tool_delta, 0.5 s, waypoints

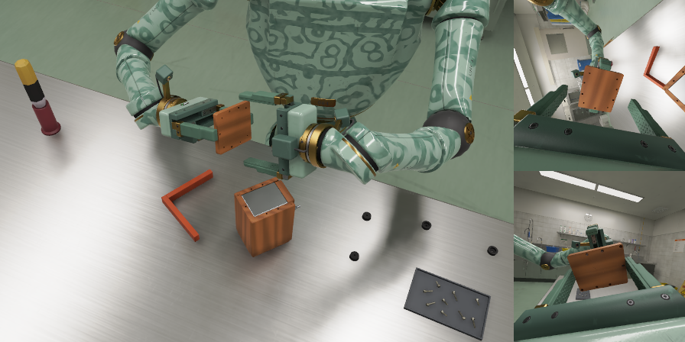R -47 646 626, 79 -30 -53, -61 -33 -72, 89. L -10 632 602, -80 31 52, 6 89 -45, 110. Base. Camera 933, 0 78 63, 100 0 0

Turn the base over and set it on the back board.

R500500500500500500490 L500501528503499502500 B500500500
